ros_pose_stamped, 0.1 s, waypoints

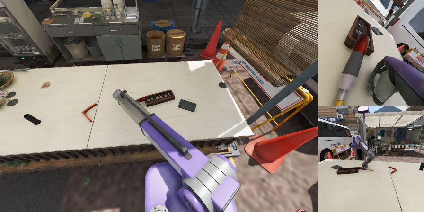R 647 303 759, -1 0 -100, -21 -98 0, 0, tips 18 43 103, 20 54 102, 7 33 70, -8 29 64, -17 31 56. Base. Head -5 54. Camera 29 166 1653, 58 -5 -81, -9 -100 0
pose: {position: {x: 0.6474, y: 0.3029, z: 0.7585}, orientation: {x: -0.994, y: 0.107, z: 0.007, w: 0.001}}
gripper: {position: 0.0000}
thumb: {thumb_x: 0.0180, thumb_y: 0.0429, thumb_z: 0.1028}
index: {index_x: 0.0196, index_y: 0.0540, index_z: 0.1023}
middle: {middle_x: 0.0067, middle_y: 0.0327, middle_z: 0.0703}
ring: {ring_x: -0.0078, ring_y: 0.0285, ring_z: 0.0639}
little: {little_x: -0.0171, little_y: 0.0312, little_z: 0.0564}
base: {forward: 0.0000, left: 0.0000, turn_left: 0.000}
head: {pan: -0.088, tilt: 0.942}

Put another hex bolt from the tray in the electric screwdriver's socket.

pose: {position: {x: 0.6398, y: 0.3076, z: 0.7725}, orientation: {x: -0.994, y: 0.107, z: 0.007, w: 0.001}}
gripper: {position: 0.0004}
thumb: {thumb_x: 0.0180, thumb_y: 0.0449, thumb_z: 0.1018}
index: {index_x: 0.0206, index_y: 0.0505, index_z: 0.1001}
middle: {middle_x: 0.0067, middle_y: 0.0327, middle_z: 0.0718}
ring: {ring_x: -0.0088, ring_y: 0.0295, ring_z: 0.0639}
little: {little_x: -0.0161, little_y: 0.0312, little_z: 0.0584}
base: {forward: -0.0001, left: -0.0008, turn_left: 0.000}
